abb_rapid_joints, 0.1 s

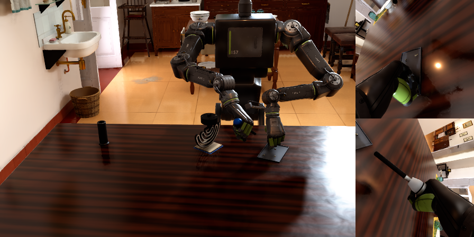R joints 75 14 -76 57 65 -50 -36, 689 -46 164, 43 -25 -87, 37 93 -9, 0, tips 35 63 103, 20 37 70, 6 35 69, -9 31 65, -22 30 63. L joints 42 34 -77 110 19 -85 80, 412 109 -1, -14 2 -99, -98 -12 13, 0, tips 18 -39 106, 19 -53 106, 7 -44 66, -10 -42 59, -22 -41 54. Torso joints 432. Base. Camera 1986 -103 828, -91 -11 -40, -11 99 -4
T_ROB_R: MoveAbsJ [75.3,13.8,-76.1,56.7,64.7,-49.6,-35.8], vmax, fine, tool0;
T_ROB_R: g_MoveTo 0.0;
T_ROB_R: Set_thumb [34.9,63.5,102.6];
T_ROB_R: Set_index [19.6,36.8,69.5];
T_ROB_R: Set_middle [5.8,35.5,69.3];
T_ROB_R: Set_ring [-8.8,30.8,64.8];
T_ROB_R: Set_little [-21.6,29.9,62.5];
T_ROB_L: MoveAbsJ [42.0,34.1,-76.9,110.1,18.8,-84.6,79.7], vmax, fine, tool0;
T_ROB_L: g_MoveTo 0.0;
T_ROB_L: Set_thumb [17.6,-39.1,105.8];
T_ROB_L: Set_index [19.1,-53.0,106.5];
T_ROB_L: Set_middle [6.6,-43.7,66.5];
T_ROB_L: Set_ring [-10.4,-41.5,59.2];
T_ROB_L: Set_little [-21.6,-40.7,53.6];
Set_torso [431.7];
Set_base [0.0,0.0,0.0];

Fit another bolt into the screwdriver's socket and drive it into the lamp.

T_ROB_R: MoveAbsJ [75.4,13.8,-76.0,56.7,65.0,-49.7,-35.9], vmax, fine, tool0;
T_ROB_R: Set_thumb [34.1,65.0,101.9];
T_ROB_R: Set_index [21.3,43.8,55.5];
T_ROB_R: Set_middle [4.8,44.5,56.3];
T_ROB_R: Set_ring [-10.0,41.8,55.0];
T_ROB_R: Set_little [-21.4,38.9,47.6];
T_ROB_L: MoveAbsJ [41.9,34.1,-77.0,110.1,18.9,-84.6,79.7], vmax, fine, tool0;
T_ROB_L: g_MoveTo 0.1;
T_ROB_L: Set_thumb [17.7,-40.4,105.2];
T_ROB_L: Set_index [19.1,-51.6,106.3];
T_ROB_L: Set_middle [6.5,-43.7,67.0];
T_ROB_L: Set_ring [-10.5,-41.4,59.3];
T_ROB_L: Set_little [-21.3,-40.5,53.9];
